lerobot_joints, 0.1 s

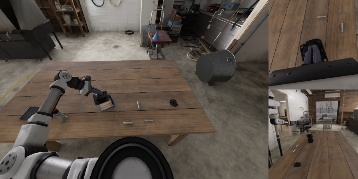R joints -86 76 82 92 68 83 -111, 702 226 960, 20 -60 -78, -95 -30 -1, 4. Torso joints 690. Base. Camera 248 -4 1479, 67 -3 -75, -5 -100 0
{"j1.pos": -86.1, "j2.pos": 76.4, "j3.pos": 82.0, "j4.pos": 91.7, "j5.pos": 67.5, "j6.pos": 83.2, "j7.pos": -111.1, "grip.pos": 4, "t1.pos": 689.9, "forward.pos": 0.0, "left.pos": 0.0, "turn_left.pos": 0.0}

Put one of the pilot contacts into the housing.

{"j1.pos": -86.2, "j2.pos": 76.0, "j3.pos": 82.4, "j4.pos": 91.6, "j5.pos": 67.8, "j6.pos": 82.9, "j7.pos": -110.7, "grip.pos": 0, "t1.pos": 689.9, "forward.pos": -0.1, "left.pos": 0.2, "turn_left.pos": 0.0}
